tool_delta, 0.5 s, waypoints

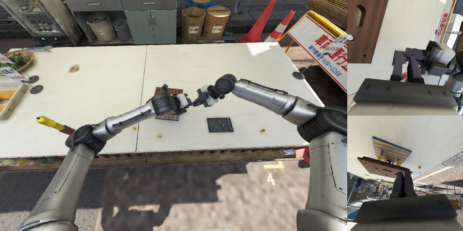R 120 514 333, -57 82 -3, 39 24 -89, 4. L 69 484 314, 64 62 45, 66 -74 8, 15. Base. Head -2 63. Camera 670, 0 89 45, 100 0 0

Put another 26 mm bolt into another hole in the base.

R500500500500500500499 L501500527500500500500 B500500500
